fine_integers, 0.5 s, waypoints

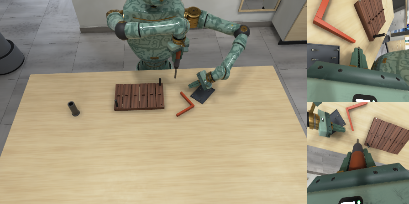R 439 119 295, 1 0 -100, 51 -86 0, 34. L 456 220 71, -6 -79 -61, -65 -44 63, 2. Base. Camera 1361 -21 1190, -58 0 -82, 2 100 -1
43879,11931,29508,30303,8235,84,3402,45635,22033,7137,20975,-8061,3165,155,0,0,0

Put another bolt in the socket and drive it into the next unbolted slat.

43772,11882,29570,30289,8237,12,0,44822,18710,8999,14750,-12136,8503,0,5,41,-7
